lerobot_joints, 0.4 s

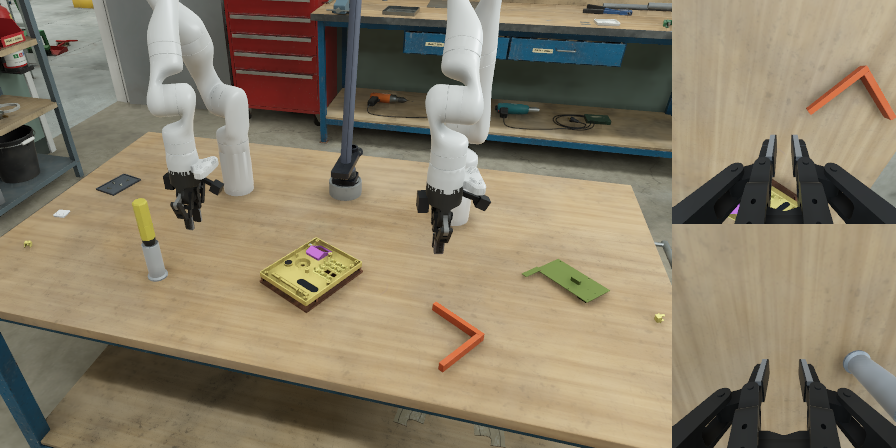R joints -18 25 -28 129 24 30 61, 372 -308 94, 2 0 -100, 100 0 2, 33. L joints 9 17 8 119 -3 44 -105, 403 312 152, 1 1 -100, 97 26 1, 16. Camera 1350 345 812, -80 -22 -55, -26 96 -1
{"right_j1.pos": -18.1, "right_j2.pos": 24.6, "right_j3.pos": -28.4, "right_j4.pos": 128.7, "right_j5.pos": 23.5, "right_j6.pos": 30.2, "right_j7.pos": 61.4, "right_grip.pos": 39, "left_j1.pos": 9.3, "left_j2.pos": 17.2, "left_j3.pos": 7.7, "left_j4.pos": 119.2, "left_j5.pos": -2.7, "left_j6.pos": 43.7, "left_j7.pos": -105.0, "left_grip.pos": 19}

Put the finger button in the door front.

{"right_j1.pos": -31.6, "right_j2.pos": 24.2, "right_j3.pos": -24.0, "right_j4.pos": 128.7, "right_j5.pos": 20.1, "right_j6.pos": 29.6, "right_j7.pos": 64.5, "right_grip.pos": 39, "left_j1.pos": 9.4, "left_j2.pos": 17.2, "left_j3.pos": 7.7, "left_j4.pos": 119.2, "left_j5.pos": -2.6, "left_j6.pos": 43.7, "left_j7.pos": -105.1, "left_grip.pos": 19}
